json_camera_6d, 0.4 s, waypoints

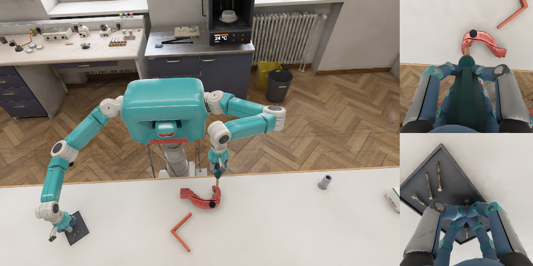R -652 474 1160, 3 66 75, -74 -49 47, 0, tips 0 -6 117, 5 0 116, 0 6 117, -5 0 116. L 79 147 997, 4 68 73, -63 58 -51, 25, tips 0 20 122, 19 0 123, 0 -19 123, -20 0 123. Base. Camera 1930, -4 -67 -74
{"right": {"position": [-0.652, 0.474, 1.160], "rotation": [-0.677, 0.567, -0.469, -0.735, -0.493, 0.465], "gripper": 0.000, "thumb": [0.000, -0.006, 0.117], "index": [0.005, 0.000, 0.116], "middle": [0.000, 0.006, 0.117], "ring": [-0.005, 0.000, 0.116]}, "left": {"position": [0.079, 0.147, 0.997], "rotation": [0.775, 0.438, -0.456, -0.631, 0.583, -0.512], "gripper": 0.025, "thumb": [0.000, 0.020, 0.122], "index": [0.019, 0.000, 0.123], "middle": [0.000, -0.019, 0.123], "ring": [-0.020, 0.000, 0.123]}, "base": [0.000, 0.000, 0.000]}

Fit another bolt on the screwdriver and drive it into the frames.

{"right": {"position": [-0.652, 0.473, 1.160], "rotation": [-0.678, 0.566, -0.469, -0.735, -0.492, 0.467], "gripper": 0.020, "thumb": [0.000, -0.016, 0.123], "index": [0.017, 0.000, 0.123], "middle": [0.000, 0.017, 0.124], "ring": [-0.017, 0.000, 0.123]}, "left": {"position": [0.079, 0.146, 0.996], "rotation": [0.775, 0.438, -0.456, -0.631, 0.583, -0.513], "gripper": 0.010, "thumb": [0.000, 0.002, 0.113], "index": [-0.009, -0.004, 0.106], "middle": [0.001, 0.009, 0.105], "ring": [0.008, -0.004, 0.106]}, "base": [0.000, 0.000, 0.000]}
